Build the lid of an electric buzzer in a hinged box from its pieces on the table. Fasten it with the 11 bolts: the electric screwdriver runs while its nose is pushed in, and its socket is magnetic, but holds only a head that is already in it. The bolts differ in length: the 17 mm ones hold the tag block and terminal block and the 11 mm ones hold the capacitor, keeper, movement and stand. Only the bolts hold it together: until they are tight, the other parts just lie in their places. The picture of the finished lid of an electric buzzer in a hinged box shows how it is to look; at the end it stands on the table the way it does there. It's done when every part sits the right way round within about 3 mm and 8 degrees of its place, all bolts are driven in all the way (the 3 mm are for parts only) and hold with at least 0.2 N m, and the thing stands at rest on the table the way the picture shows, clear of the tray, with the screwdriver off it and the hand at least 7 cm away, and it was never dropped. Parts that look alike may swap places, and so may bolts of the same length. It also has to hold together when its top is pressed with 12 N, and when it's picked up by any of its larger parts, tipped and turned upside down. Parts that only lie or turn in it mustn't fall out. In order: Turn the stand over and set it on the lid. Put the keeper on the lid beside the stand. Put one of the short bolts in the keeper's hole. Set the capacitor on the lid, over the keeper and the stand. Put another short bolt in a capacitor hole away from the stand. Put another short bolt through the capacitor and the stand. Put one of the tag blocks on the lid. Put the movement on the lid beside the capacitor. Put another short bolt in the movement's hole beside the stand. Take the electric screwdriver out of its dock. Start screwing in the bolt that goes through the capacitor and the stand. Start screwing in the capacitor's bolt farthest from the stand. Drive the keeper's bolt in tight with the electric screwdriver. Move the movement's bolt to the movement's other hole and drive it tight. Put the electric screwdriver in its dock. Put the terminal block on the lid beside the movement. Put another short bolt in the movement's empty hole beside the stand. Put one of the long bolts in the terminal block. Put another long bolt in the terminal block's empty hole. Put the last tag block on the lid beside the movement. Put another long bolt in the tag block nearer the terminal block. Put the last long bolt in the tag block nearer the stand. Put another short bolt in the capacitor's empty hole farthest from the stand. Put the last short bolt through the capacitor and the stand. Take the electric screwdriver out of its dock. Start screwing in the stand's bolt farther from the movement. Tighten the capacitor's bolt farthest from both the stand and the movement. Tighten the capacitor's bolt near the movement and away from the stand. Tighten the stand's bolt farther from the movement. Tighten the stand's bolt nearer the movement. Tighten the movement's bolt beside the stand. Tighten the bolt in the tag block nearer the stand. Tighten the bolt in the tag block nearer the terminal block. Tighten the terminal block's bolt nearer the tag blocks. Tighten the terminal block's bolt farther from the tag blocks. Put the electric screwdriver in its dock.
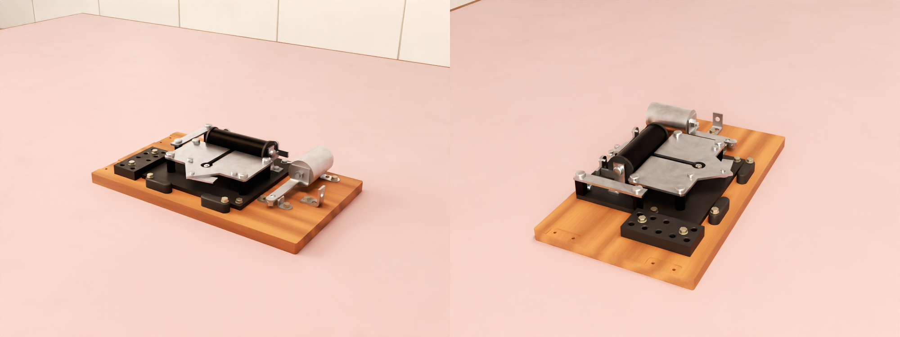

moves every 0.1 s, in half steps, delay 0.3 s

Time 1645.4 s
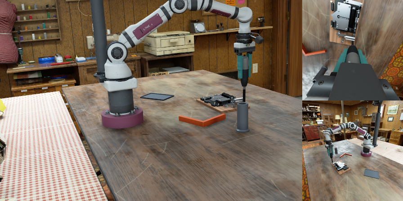C515 R594580627500600503591499542032

hold
hold
hold
hold
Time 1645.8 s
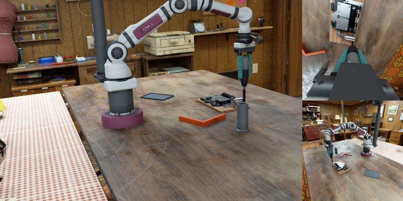C515 R594580627500600503591499542032

hold
hold
hold
hold
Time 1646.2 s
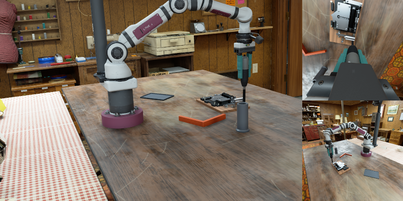C515 R594580627500600503591499542032

hold
hold
hold
hold
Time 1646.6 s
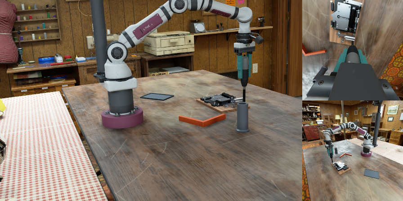C515 R594580627500600503591499542032

hold
hold
hold
hold
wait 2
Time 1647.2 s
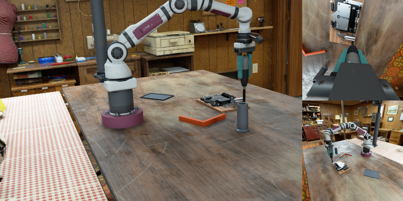C515 R594580627500600503591499542032

hold
hold
hold
hold
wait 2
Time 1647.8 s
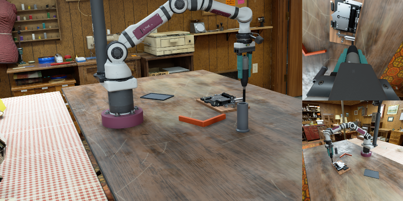C515 R594580627500600503591499542032

hold
hold
hold
hold
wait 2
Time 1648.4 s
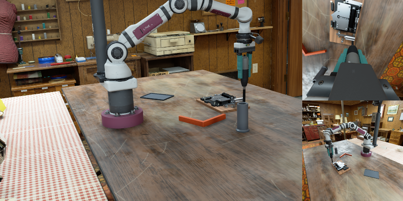C515 R594580627500600503591499542032

hold
hold
hold
hold
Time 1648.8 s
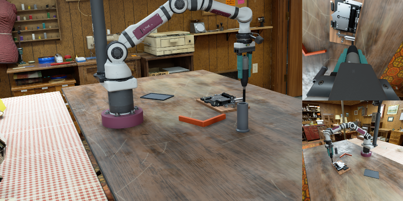C515 R594580627500600503591499542032

hold
hold
hold
hold
